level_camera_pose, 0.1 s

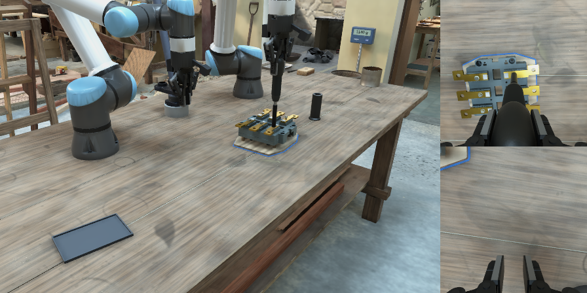R -110 349 1118, 1 100 -1, -53 0 -85, 20. L 178 243 1106, 1 100 1, -65 1 -76, 35. Camera 520, 0 42 91, 100 -1 0
R472587529501600499447500415020 L544561527501600501435501424035

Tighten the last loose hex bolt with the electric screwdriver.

R472587530 L545558527501600500435501424000
